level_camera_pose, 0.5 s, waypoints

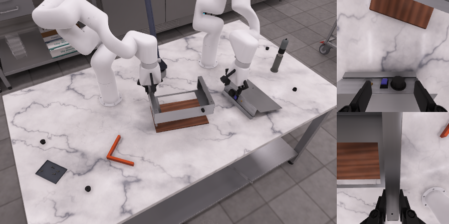R -88 886 937, -2 100 -1, -98 -2 -21, 22. L 339 942 1004, -12 99 -6, -51 -1 86, 80. Camera 1049, 0 75 66, 100 0 0
R478722484498600499402498479022 L585736501488599494449499586080

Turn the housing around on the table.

R481721493500600500400500497000
